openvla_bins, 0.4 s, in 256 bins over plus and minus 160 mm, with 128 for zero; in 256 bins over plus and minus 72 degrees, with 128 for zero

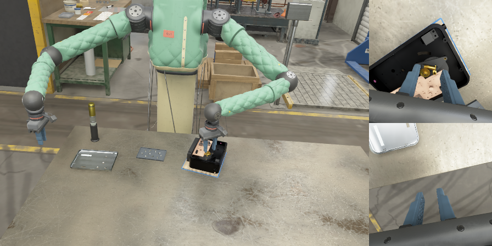R -664 80 1496, -4 86 51, -5 51 -86, 24. L 127 128 1617, -4 86 51, -89 20 -41, 38. Base. Camera 1041, 5 -86 -51

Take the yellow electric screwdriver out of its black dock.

128 128 128 128 128 128 56 123 124 128 128 128 128 98 128 128 128
